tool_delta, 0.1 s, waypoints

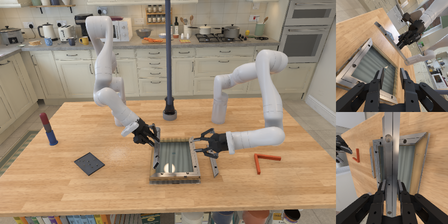R -81 635 779, 62 79 1, -79 62 -1, 23. L 128 614 723, -90 35 27, -13 -80 59, 36. Camera 798, -1 52 86, 100 2 0

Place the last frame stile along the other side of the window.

R485517502466500500477 L487502495506482525499
